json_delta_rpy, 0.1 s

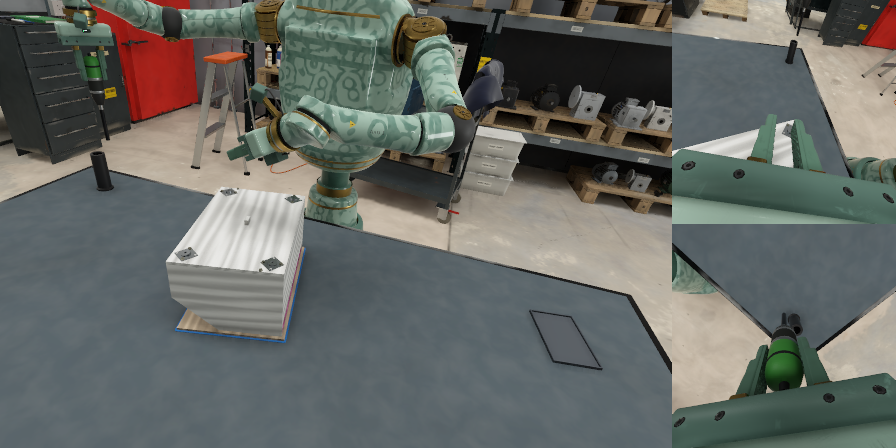R 484 -480 350, 0 0 -100, 96 -28 0, 34. L 504 49 288, 0 -87 -50, -100 0 0, 20. Base. Camera 1044 589 574, -76 -41 -51, -52 85 10

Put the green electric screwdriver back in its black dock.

{"right": {"position": {"x": 0.9, "y": -17.6, "z": -6.7}, "grip": 0.23}}
